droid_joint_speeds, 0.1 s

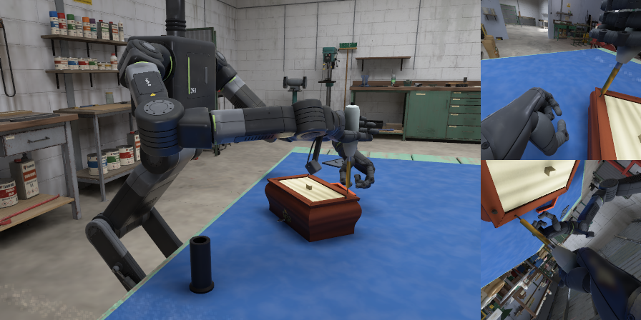R joints 56 46 -57 84 -51 35 18, 621 -138 247, 90 42 -11, -43 88 -20, 0, tips 18 66 116, 20 79 126, 5 43 122, -12 60 120, -28 86 110. L joints 43 10 -40 67 59 -49 21, 577 -42 75, -17 -64 -75, -97 26 0, 2, tips 17 -34 106, 18 -59 107, 6 -44 74, -10 -40 66, -22 -39 59. Torso joints 309. Base. Camera 630 -1067 401, -35 91 -24, 93 36 -1

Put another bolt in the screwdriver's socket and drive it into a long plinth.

[0.00, 0.00, 0.00, 0.00, 0.00, 0.00, 0.00, 1.00, 0.000, 0.000, 0.000, 0.000, 0.000, 0.000, 0.000, 0.000, 0.000, 0.000, 0.000, 0.000, 0.000, 0.000, 0.000, 0.00, 0.00, 0.00, 0.00, 0.00, 0.00, 0.00, 0.98, 0.000, 0.000, 0.000, 0.000, 0.000, 0.000, 0.000, 0.000, 0.000, 0.000, 0.000, 0.000, 0.000, 0.000, 0.000, 0.000, 0.000, 0.000, 0.00]
